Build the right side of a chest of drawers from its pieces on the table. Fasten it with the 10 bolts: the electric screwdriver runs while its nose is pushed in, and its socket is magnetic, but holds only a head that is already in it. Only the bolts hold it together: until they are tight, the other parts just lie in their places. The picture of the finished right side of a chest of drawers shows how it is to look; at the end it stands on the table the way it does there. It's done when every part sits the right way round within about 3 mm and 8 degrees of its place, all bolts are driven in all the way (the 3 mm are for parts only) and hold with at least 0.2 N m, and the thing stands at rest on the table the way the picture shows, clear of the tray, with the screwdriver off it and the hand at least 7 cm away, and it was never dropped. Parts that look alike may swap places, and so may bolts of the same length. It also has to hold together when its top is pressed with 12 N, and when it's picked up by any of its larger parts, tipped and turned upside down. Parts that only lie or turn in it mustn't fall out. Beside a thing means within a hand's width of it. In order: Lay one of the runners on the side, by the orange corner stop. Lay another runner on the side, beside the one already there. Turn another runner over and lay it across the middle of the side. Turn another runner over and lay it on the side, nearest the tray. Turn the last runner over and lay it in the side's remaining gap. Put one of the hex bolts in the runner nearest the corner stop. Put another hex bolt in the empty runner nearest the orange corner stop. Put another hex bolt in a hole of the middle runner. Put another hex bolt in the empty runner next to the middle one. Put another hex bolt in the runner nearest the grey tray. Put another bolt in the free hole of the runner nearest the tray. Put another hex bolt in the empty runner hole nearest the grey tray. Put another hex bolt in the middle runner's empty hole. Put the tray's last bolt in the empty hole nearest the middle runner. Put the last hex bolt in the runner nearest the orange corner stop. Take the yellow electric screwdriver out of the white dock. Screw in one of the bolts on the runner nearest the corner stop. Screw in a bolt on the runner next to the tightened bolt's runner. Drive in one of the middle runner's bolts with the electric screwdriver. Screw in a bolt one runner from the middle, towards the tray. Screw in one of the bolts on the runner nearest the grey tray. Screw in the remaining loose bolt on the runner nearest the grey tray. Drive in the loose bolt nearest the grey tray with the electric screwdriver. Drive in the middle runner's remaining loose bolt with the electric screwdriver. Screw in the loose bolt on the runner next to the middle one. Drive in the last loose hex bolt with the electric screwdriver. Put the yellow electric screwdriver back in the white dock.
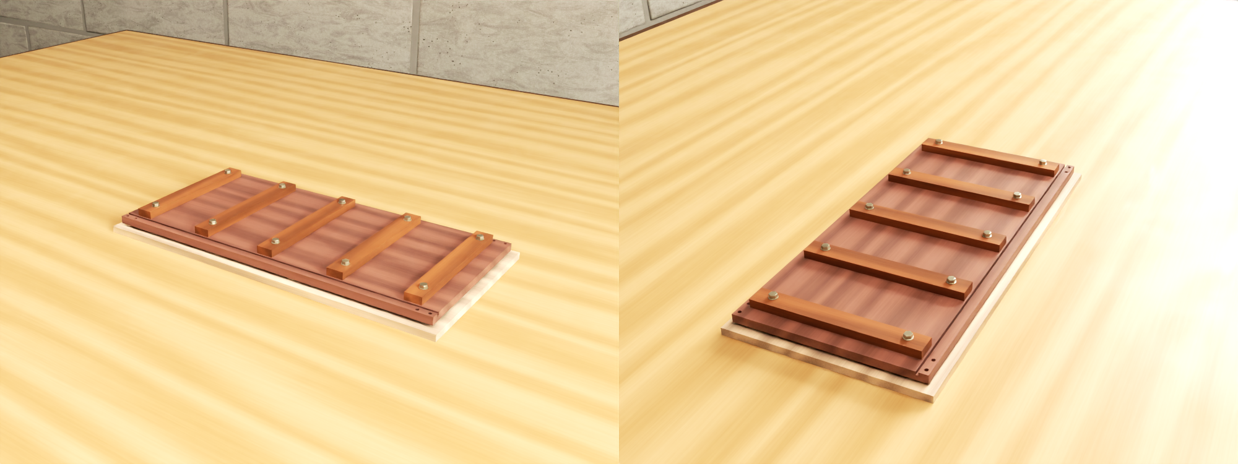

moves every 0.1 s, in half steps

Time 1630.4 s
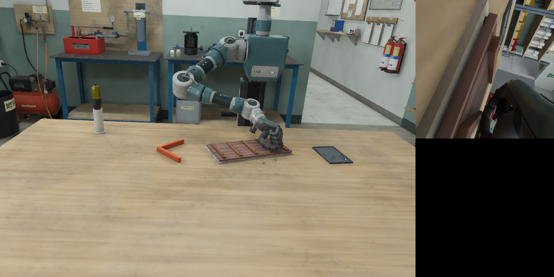C522 R565622530480546413598500478000t517540606i519552608m506543571r490541563l479540557e475578601

hold
hold
hold
hold
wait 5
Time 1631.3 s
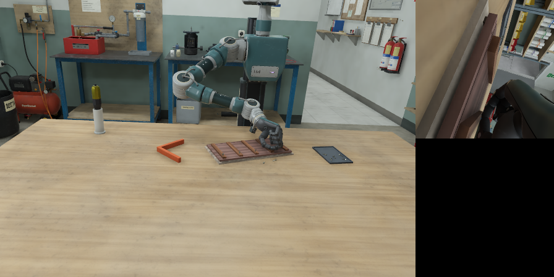C522 R565622530480546413598500478000t517540606i519552608m506544571r490541563l479540557e475578601

hold
hold
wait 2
R502496500
R500492500
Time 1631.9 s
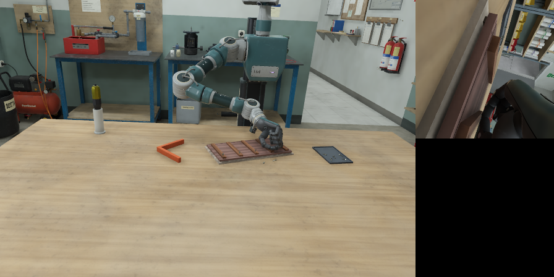C522 R565622530480546413598500478000t517540606i519552608m506543571r490541563l479540557e475578601

R500490500
R500488502e498488496
hold
R502494502
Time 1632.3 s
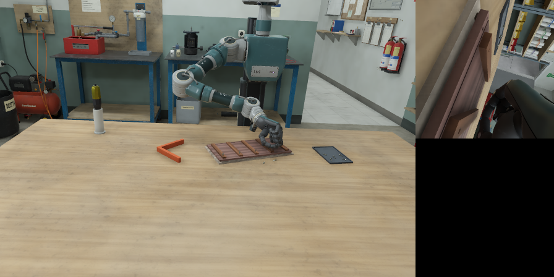C522 R565620530480546413598500478000t517540606i519551608m506543571r490541563l479540557e475576600

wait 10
R502496502
R500490504502500500500
R495474512508502497500
R484462523518504495500
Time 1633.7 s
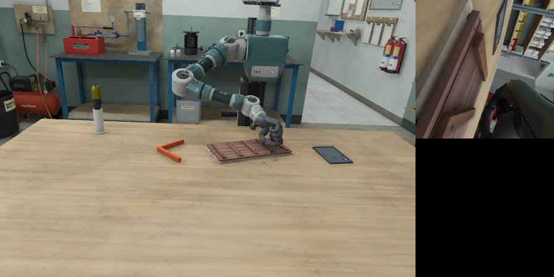C522 R565619531480548415597500478000t517540606i519551608m506543571r490541563l479540557e474575600

R469458542533504490500
R456466557545506487500
R450476567553508484500
R449486572555508482500
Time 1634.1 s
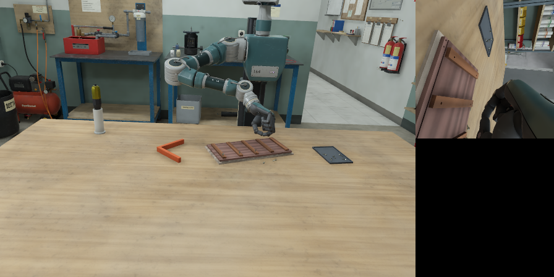C522 R557613541482571432596499473000t517540606i519551608m506543571r490541563l479540557e465563605

R447496572555508480500e447438552
R443502570555508480500
R442508568555508480500
R444514568555510478500
